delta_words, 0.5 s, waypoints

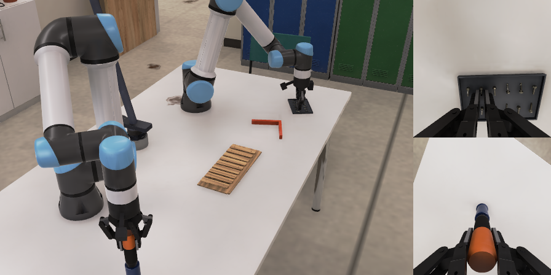R -214 830 856, 0 100 -2, -100 0 -6, 33. L 423 985 1908, 1 100 1, 2 -1 100, 8. Camera 1013, -1 52 85, 100 2 0

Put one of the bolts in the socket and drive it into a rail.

R right 0 tipaway 0 close 19 L left 2 down 2 tipaway 0 close 8
